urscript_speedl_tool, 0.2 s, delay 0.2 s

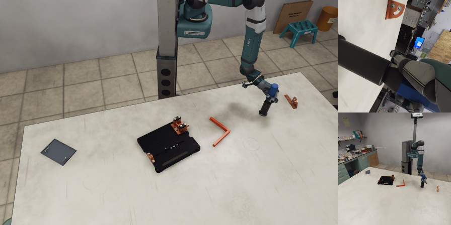R 538 928 830, 4 40 -92, 100 1 4, 0, tips 65 96 79, 21 36 84, 5 27 65. Base. Camera 1047, 0 76 65, 100 0 0

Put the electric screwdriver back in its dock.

speedl(in_tool([0.001, 0.003, -0.003, 0.00, 0.00, 0.00]), a=5)
rq_move(255)
set_thumb([0.000, 0.000, 0.000])
set_index([0.014, 0.137, 0.063])
set_middle([0.003, 0.188, 0.131])
set_base([0.000, 0.000, 0.00])
